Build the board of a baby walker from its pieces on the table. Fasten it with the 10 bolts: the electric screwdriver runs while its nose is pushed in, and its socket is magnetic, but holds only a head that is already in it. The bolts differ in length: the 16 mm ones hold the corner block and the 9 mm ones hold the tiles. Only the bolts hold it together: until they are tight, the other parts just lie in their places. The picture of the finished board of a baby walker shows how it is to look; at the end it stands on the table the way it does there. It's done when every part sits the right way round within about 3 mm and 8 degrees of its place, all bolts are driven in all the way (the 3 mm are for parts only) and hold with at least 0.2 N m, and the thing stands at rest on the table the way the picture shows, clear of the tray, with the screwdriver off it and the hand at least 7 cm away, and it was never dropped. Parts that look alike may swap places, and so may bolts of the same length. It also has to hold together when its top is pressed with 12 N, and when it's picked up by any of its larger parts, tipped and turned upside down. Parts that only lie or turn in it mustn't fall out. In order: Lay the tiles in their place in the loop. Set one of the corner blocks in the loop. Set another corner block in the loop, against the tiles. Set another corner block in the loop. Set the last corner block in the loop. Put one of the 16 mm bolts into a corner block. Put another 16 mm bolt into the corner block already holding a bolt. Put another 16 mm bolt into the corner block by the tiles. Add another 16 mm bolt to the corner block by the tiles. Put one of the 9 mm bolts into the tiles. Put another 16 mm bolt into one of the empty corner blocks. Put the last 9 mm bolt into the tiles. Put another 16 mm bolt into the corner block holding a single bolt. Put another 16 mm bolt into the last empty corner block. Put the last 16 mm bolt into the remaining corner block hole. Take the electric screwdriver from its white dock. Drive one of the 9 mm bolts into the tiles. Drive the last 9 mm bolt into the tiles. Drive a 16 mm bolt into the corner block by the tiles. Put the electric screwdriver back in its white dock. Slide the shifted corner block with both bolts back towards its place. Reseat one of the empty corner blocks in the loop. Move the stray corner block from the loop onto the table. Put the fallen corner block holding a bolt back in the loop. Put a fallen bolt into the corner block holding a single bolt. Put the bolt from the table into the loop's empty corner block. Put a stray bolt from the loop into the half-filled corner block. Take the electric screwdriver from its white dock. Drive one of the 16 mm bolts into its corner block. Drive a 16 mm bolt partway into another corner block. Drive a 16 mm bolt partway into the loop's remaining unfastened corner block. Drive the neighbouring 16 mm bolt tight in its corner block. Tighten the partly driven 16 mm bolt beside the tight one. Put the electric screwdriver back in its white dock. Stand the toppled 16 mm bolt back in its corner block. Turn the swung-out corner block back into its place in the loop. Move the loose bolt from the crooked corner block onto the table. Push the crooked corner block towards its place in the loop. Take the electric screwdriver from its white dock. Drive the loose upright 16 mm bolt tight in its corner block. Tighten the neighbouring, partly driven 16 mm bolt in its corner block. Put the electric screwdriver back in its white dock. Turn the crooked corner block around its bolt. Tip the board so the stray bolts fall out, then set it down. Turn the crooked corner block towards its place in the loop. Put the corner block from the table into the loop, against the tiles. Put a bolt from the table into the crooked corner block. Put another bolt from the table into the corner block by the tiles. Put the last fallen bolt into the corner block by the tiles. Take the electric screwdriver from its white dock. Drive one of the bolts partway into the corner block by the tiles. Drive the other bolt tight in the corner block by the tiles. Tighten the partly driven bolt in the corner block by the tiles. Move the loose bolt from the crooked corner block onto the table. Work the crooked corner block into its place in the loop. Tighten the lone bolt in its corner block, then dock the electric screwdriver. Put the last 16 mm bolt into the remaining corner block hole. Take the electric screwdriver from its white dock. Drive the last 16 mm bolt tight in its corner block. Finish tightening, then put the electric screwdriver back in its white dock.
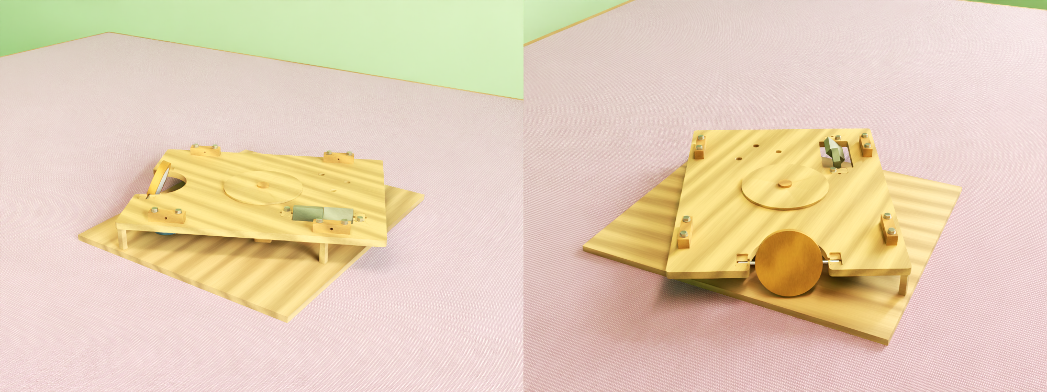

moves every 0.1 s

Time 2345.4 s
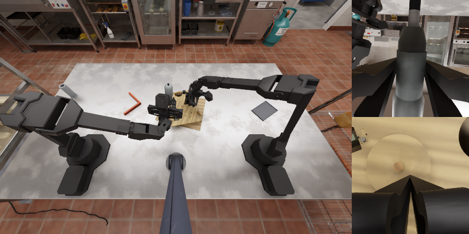C560 R511657358463593507507495600000 L492617338519520596402503519029 E500560

hold
hold
hold
hold
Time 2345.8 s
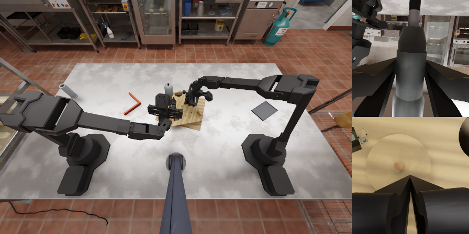C560 R511657358463593507507495600000 L492617338519520596402503519029 E500560

hold
hold
hold
hold
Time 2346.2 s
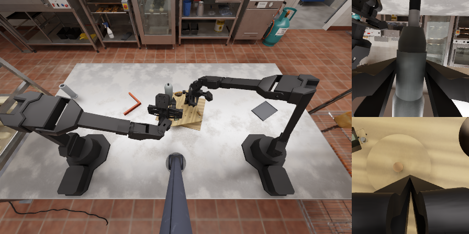C560 R511657358463593507507495600000 L492617338519520596402503519029 E500560

hold
hold
hold
hold
